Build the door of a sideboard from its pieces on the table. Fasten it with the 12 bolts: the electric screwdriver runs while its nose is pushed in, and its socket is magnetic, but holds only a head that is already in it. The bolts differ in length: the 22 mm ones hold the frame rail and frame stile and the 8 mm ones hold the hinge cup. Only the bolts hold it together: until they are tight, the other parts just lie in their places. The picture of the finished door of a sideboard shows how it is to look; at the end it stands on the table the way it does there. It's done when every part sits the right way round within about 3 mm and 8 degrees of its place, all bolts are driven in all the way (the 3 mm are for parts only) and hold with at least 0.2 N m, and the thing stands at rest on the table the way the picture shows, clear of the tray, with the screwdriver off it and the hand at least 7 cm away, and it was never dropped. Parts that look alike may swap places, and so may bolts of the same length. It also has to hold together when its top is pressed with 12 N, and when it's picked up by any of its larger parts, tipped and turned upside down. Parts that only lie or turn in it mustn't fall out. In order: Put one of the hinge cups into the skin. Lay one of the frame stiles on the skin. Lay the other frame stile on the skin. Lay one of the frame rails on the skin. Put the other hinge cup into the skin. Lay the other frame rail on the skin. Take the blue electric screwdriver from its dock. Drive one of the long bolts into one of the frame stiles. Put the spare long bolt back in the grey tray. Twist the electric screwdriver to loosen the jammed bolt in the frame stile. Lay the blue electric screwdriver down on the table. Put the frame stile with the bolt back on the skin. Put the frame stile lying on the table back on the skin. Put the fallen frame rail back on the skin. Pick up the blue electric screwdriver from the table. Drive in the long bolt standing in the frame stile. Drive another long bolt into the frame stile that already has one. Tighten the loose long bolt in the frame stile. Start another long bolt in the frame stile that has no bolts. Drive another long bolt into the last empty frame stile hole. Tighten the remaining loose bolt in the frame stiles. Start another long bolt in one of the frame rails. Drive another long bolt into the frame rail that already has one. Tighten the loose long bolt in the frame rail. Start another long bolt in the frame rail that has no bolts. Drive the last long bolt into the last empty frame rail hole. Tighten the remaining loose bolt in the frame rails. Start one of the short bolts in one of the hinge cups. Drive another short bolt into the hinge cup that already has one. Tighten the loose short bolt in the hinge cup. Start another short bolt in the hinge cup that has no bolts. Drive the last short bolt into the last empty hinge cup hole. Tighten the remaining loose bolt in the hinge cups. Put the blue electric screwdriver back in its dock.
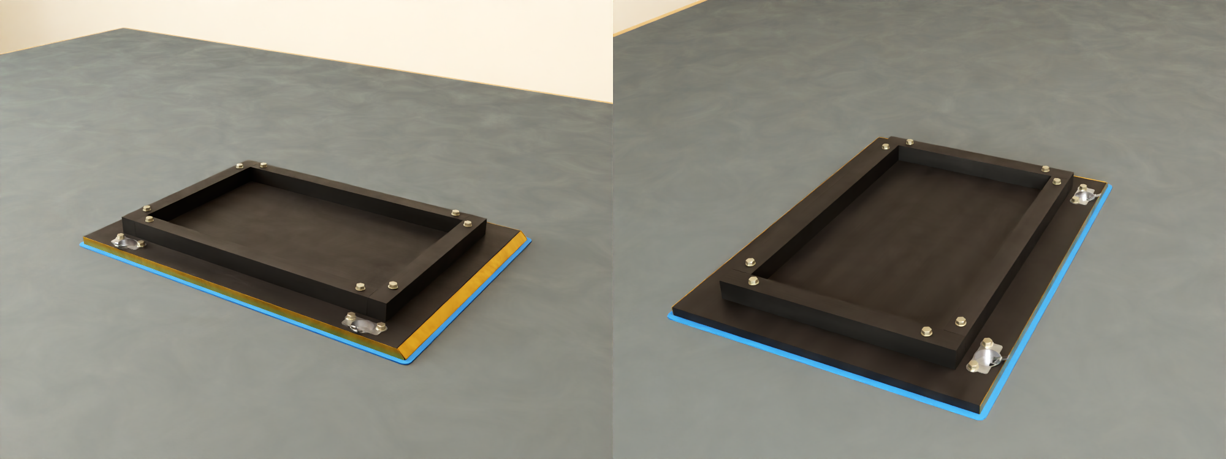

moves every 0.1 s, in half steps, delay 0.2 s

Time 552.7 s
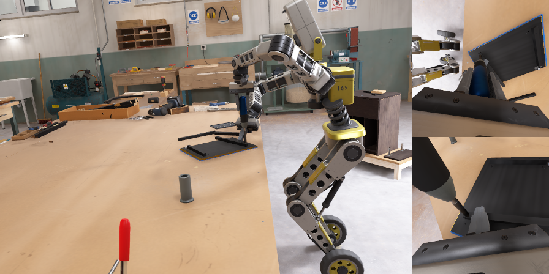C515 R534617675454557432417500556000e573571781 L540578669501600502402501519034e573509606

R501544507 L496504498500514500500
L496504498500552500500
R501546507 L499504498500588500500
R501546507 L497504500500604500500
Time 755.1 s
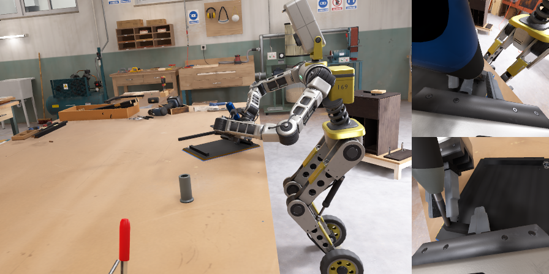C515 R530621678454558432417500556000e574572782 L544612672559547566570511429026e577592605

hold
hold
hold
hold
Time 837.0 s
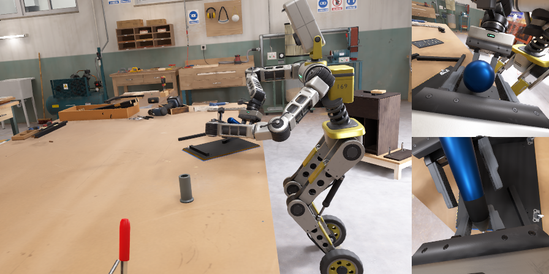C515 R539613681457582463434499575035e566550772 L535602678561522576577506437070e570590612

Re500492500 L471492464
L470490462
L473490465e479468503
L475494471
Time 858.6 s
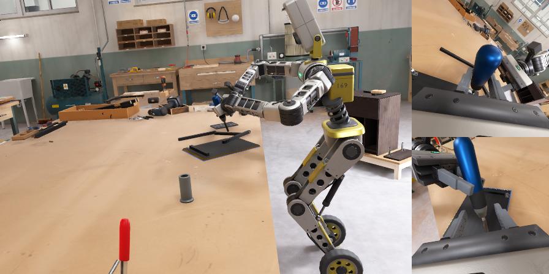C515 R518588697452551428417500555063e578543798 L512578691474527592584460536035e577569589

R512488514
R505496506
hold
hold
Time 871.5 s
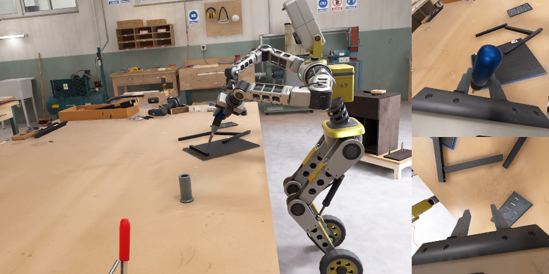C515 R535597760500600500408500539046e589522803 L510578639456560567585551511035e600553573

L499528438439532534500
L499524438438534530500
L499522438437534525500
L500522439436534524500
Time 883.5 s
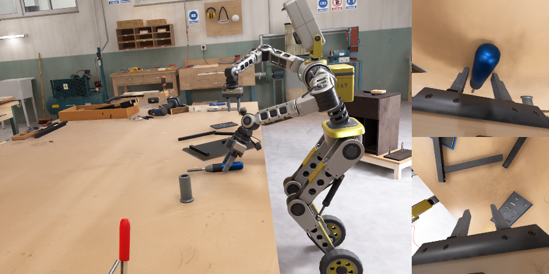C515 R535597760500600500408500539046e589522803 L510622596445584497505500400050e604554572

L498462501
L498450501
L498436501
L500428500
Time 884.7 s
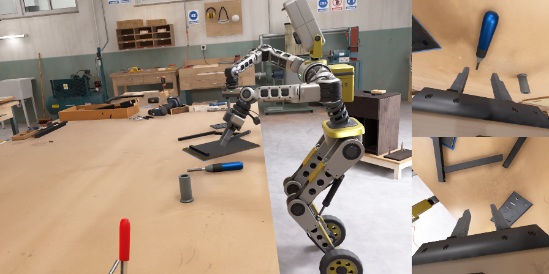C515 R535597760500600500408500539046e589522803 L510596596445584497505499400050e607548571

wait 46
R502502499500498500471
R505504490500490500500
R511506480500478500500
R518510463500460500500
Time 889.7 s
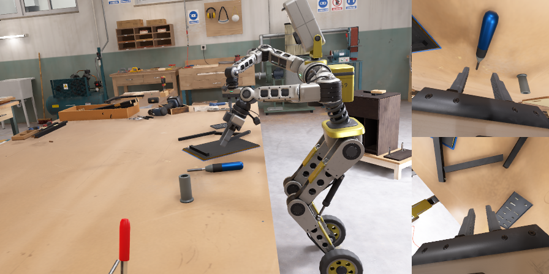C515 R536597759500600500407500538016e589522803 L510596596445584497505499400050e607548571

R528514450500446500500
R534518439500436500500e484498482
R539518435500430500500
R539518432500426500500
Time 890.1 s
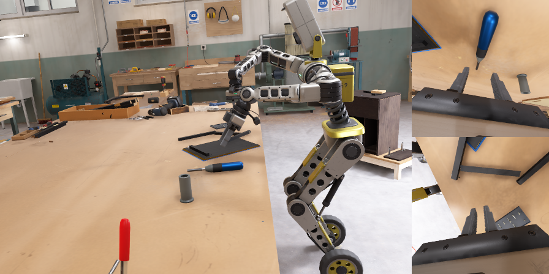C515 R540600751500600500400500507017e587522802 L510596596445584497505499400050e607548571

R537520433500426500500
R534522436500428500500
R531524441499436498500e474508467
R526530454499448498500
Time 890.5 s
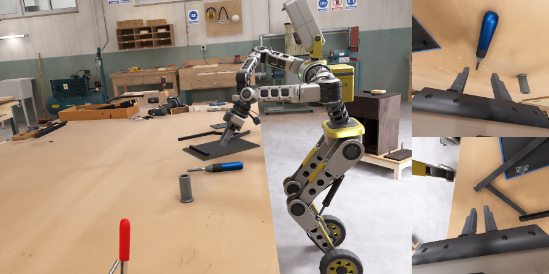C515 R547603738500600501408500460017e582523796 L510596596445584497505499400050e607548571

R518536469500464500500
R508538485498480501500
R502534496
R498524501
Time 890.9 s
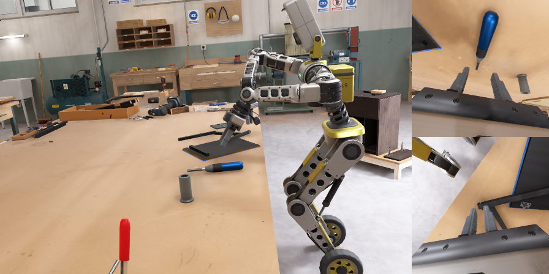C515 R553611728500600501432501427017e577526790 L510596596445584497505499400050e607548571

R498516501
R498508501500500500500
hold
hold
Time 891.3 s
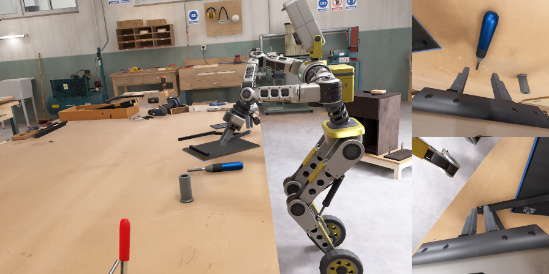C515 R553615728500600500433500426017e575529789 L510596596445584497505499400050e607548571

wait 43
L501500504502496499490
L502502511506488498500
L504502526516478497500
L506504540524462495500
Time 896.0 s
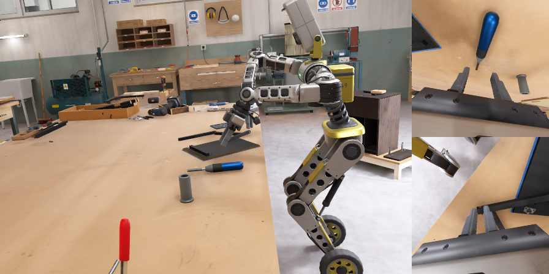C515 R553615728500600500433500426017e575529789 L510596596446584497506500400049e607548571

L506506553532450494500e469520511
L505508564535440491500
R500500500 L508510567536436490500
L509510569536434490500e456530520
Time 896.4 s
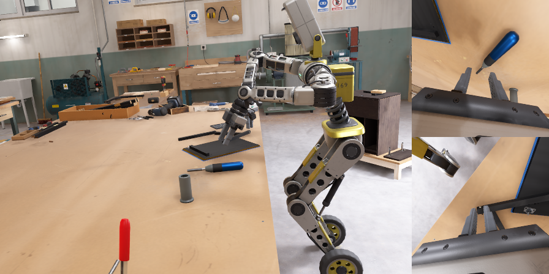C515 R553615728500600500433500426017e575529789 L511597606450587497536518409040e603552572

L511508567535432491500
L509506569533432492500
L508508567532430491500
L505508567532430491500
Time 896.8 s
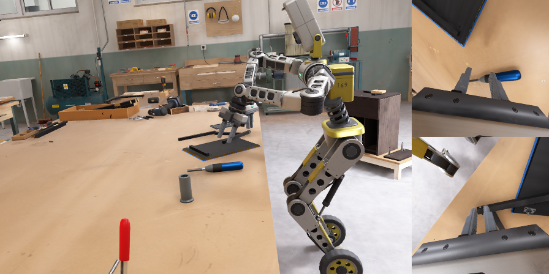C515 R553615728500600500433500426017e575529789 L513599620458591497575533443040e593558576

L505508567529430491500
L508506567529430491500
L509506566526428491500
L509504566525428489500
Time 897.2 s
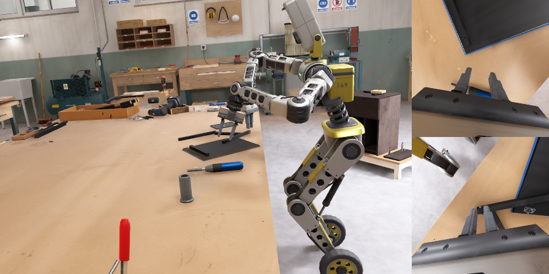C515 R553615728500600500433500426017e575529789 L514600634465594498594534496040e583566584

L508504567523428490500
L508506567522426492500e458518549
L509508569521426490500e457494542
L509506569519426489500e460482540
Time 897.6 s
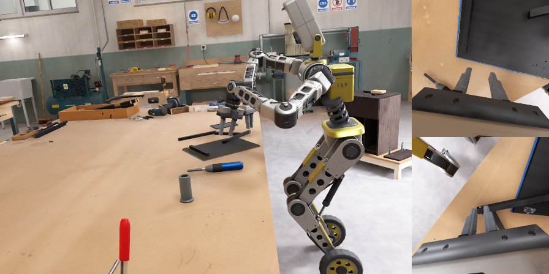C515 R553615728500600500433500426017e575529789 L516601649473596498584524549040e573572594

L509506569518426490500e462480541
L509510569516426491500e466484543
L509510569513426491500e466486546
L509506569513426491500e467482547
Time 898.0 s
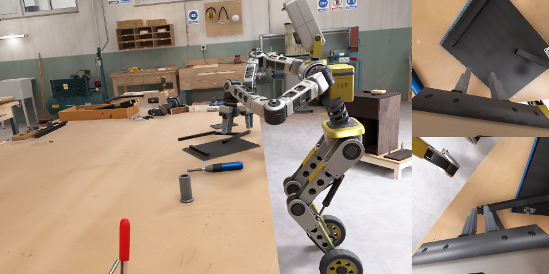C515 R553615728500600500433500426017e575529789 L518603663481598499546510588040e565570604

L511506567512424490500e469484550
L511504565511424488500e475486551
L511506565509424489500e476488552
L509508566508424491500
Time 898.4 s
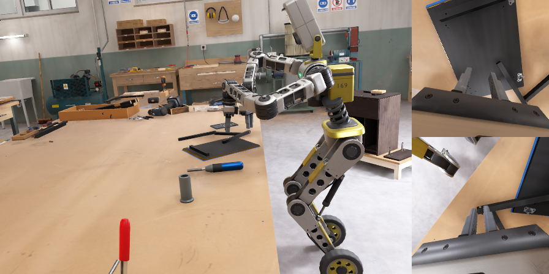C515 R553615728500600500433500426017e575529789 L520604678489599499493500600040e558566614

L508508564505428490500e481492554
L509508559503436492500
L505506546502448493500
L505504530500464494500
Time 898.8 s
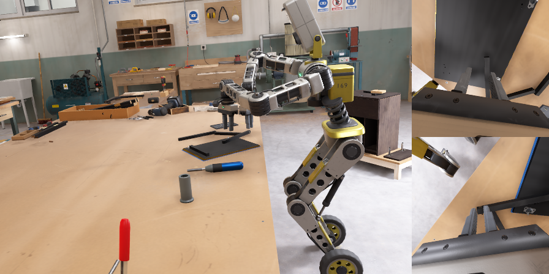C515 R553615728500600500433500426017e575529789 L522606691497600499443499582040e553565626

L503502516500480497500
L501500507
hold
hold
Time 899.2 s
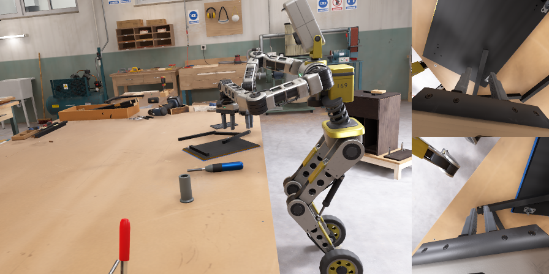C515 R553615728500600500433500426017e575529789 L523607697500600499426501567040e552565633

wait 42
L501502502
L504510505
L506522510
L510536518
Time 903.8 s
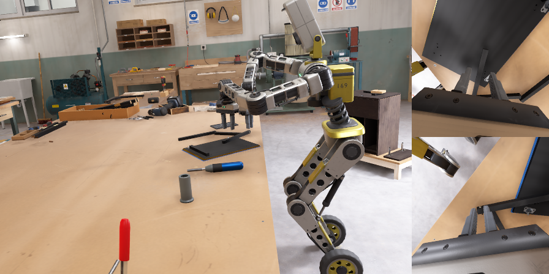C515 R553615728500600500433500426017e575529789 L523607697500600499426500567040e552565633

L514544522502498499500
L513544518
L506536510
L501530504
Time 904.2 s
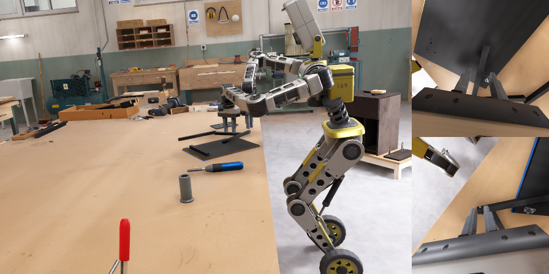C515 R553615728500600500433500426017e575529789 L525614701500600500426501567040e552569635

L500526503
L500520500
L499512498
L499504498
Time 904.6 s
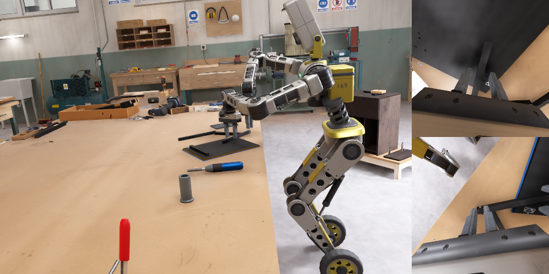C515 R553615728500600500433500426017e575529789 L526620702501600500426500567040e553572636

hold
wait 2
L500500500500500500460
hold
hold
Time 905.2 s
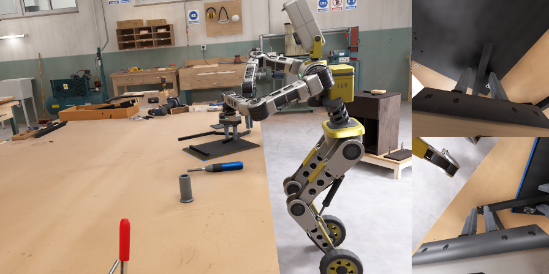C515 R553615728500600500433500426017e575529789 L526622702501600500426500567040e553572636

hold
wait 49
R502502499500500500497
R503506497500500500507
R506510495
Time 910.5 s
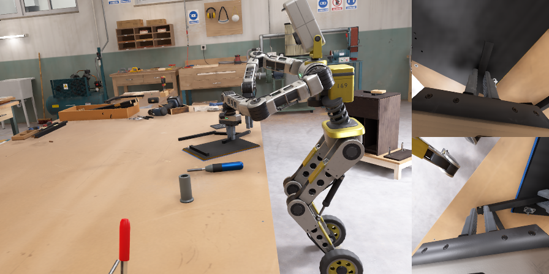C515 R553615728500600500433500426017e575529789 L526622702500600500426500567015e553572636

R508512491
R508514491
R506516495
R503516500
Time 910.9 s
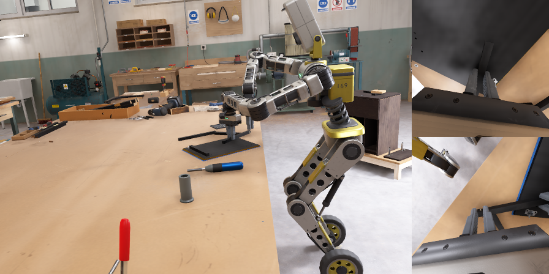C515 R554617727500600500433500426014e575530788 L526622702500600500426500567015e553572636

R500516500
R498514501
R498510501
R497506503
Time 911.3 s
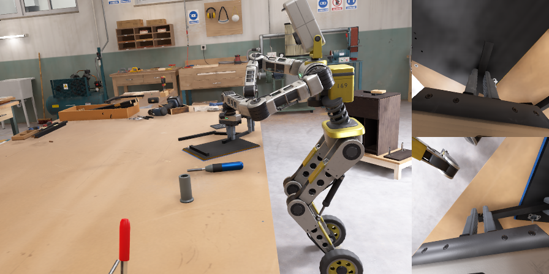C515 R555620726500600500433500426014e574532787 L526622702500600500426500567015e553572636

R497502503
hold
hold
hold
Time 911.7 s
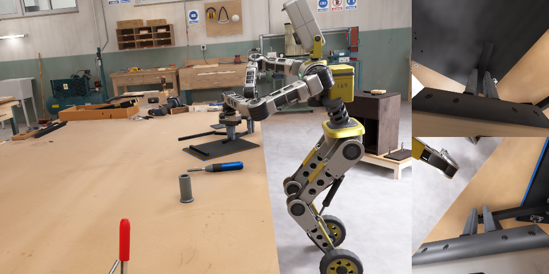C515 R554622727500600500433500426014e573533787 L526622702500600500426500567015e553572636

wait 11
R498500501500500500496
hold
R500500500500500500497
hold
hold
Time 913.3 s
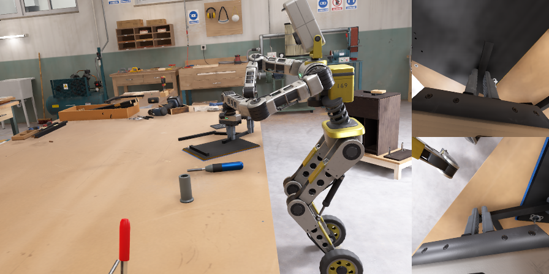C515 R554622727500600500433500426009e574533788 L526622702500600500426500567015e553572636

hold
R499500498500500500497
hold
hold
R500500500500500500505 L500500500500500500500
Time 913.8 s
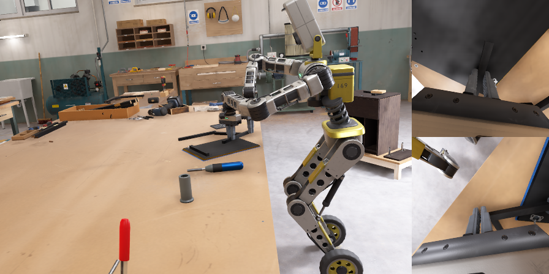C515 R554622727500600500433500426005e573533787 L526622702500600500426500567015e553572636

hold
hold
hold
hold
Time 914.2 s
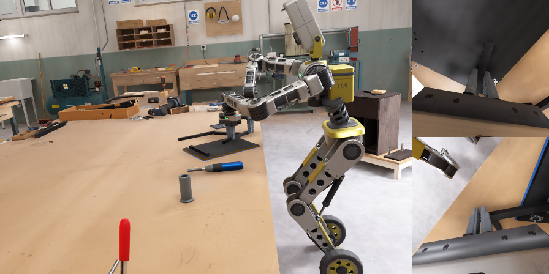C515 R554622727500600500433500426005e573533787 L526622702500600500426500567015e553572636

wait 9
R502500499
R503500497
R505500496
R506500495 L500500500
R506500495
R506500495
R508500493
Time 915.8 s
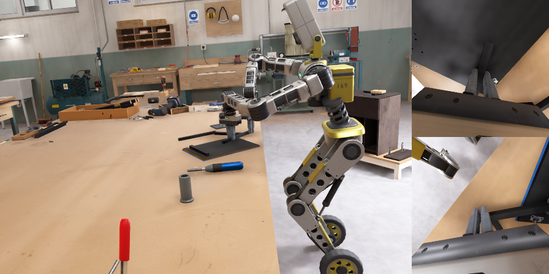C515 R555622726500600500433500426005e573533787 L526622702500600500427500568015e553572636

R509500492
R509498492
R509500492
R508500491
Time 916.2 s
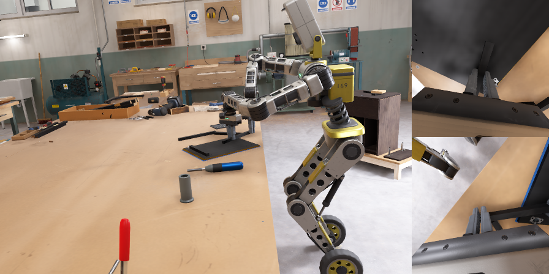C515 R555622726500600501433500426005e573533786 L526622702501600500427501569015e553572636

R508502493
R508502493
R508500493
R510500494
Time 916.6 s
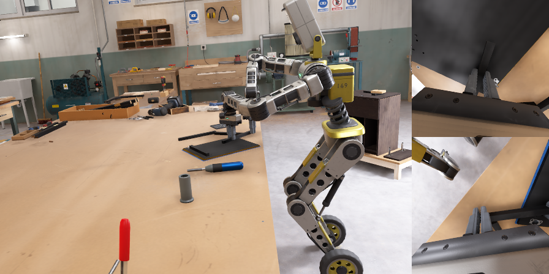C515 R556622725500600501433500426005e573533786 L526622702501600500428501569015e553572636

R510500494
R510500494
R509500492
R509500492
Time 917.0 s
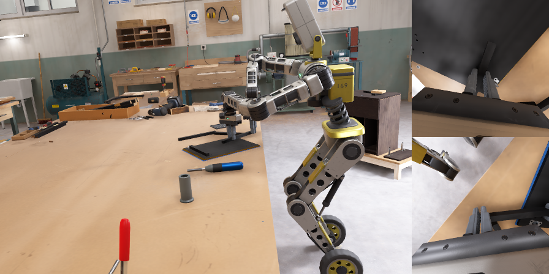C515 R557622724499600501433500426005e572533785 L526622702501600500428501569016e553572636

R509500492
hold
R507500496
R507500496
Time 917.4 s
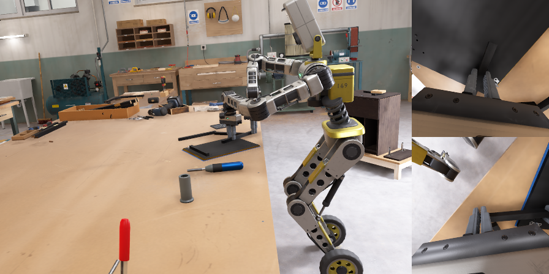C515 R558622723500600501433500426005e572533785 L526622702501600500428501569016e553572636

hold
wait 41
R503500500
R501500502e501494502
R498500504
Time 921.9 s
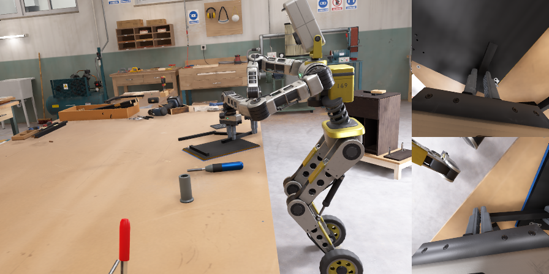C515 R558622723499600501433500426005e572533784 L526622702501600500428501569017e553572636

R497500505
R495500507
R495500507
R492500507
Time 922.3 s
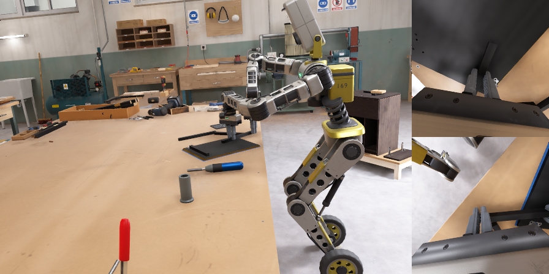C515 R557622724500600500433500426005e572532785 L526622702501600500427501568016e553572636

R492500507
R495500507
R495500507
R495502504
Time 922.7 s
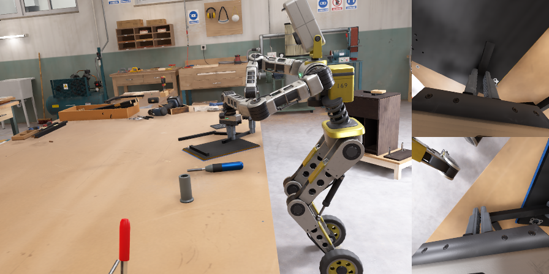C515 R556622725500600501433500426005e573532786 L526622702501600500427501568015e553572636

hold
R500500500
R500500500
hold
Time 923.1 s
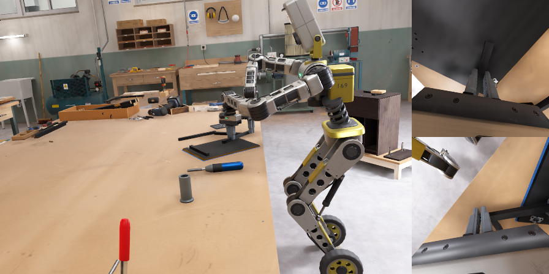C515 R555622726500600501433500426005e573532787 L526622702500600500426500567015e553572636

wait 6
R500500500498500501514
R500500500498500501509
hold
hold
hold
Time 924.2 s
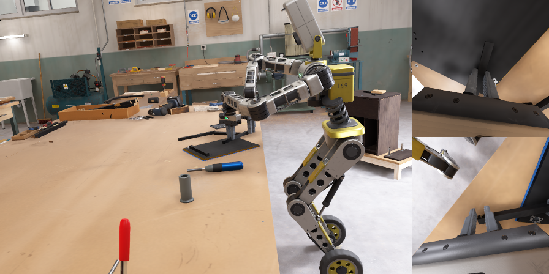C515 R555622726499600500433500426014e573532787 L526622702500600500426500567015e553572636

R500496500
R502492499
R500486497
R500482500
R495480504
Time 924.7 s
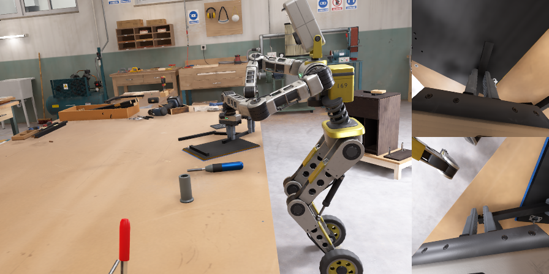C515 R555621726499600500433499426014e573532787 L526622702500600500426500567015e553572636

R489480509
R489484509
R494490505
R497496503
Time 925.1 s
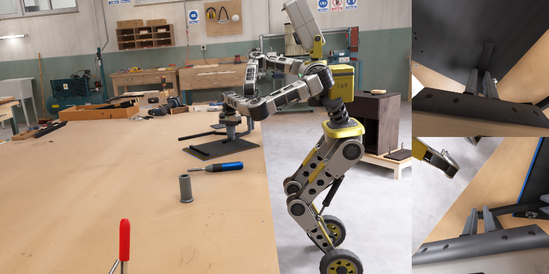C515 R554617727499600500433499426014e575530788 L526622702500600500426500567015e553572636

hold
hold
hold
hold
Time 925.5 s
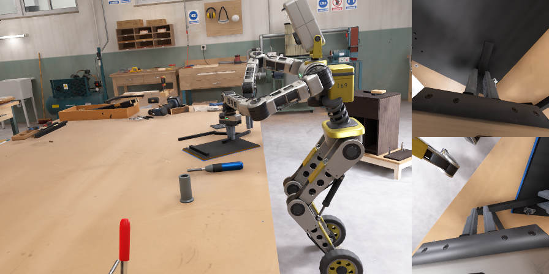C515 R553616728499600500433500426014e575529789 L526622702500600500426500567015e553572636

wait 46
R500500500500500500496
R495500504
R491502508500500500497
R488502516
R484502522500500500497
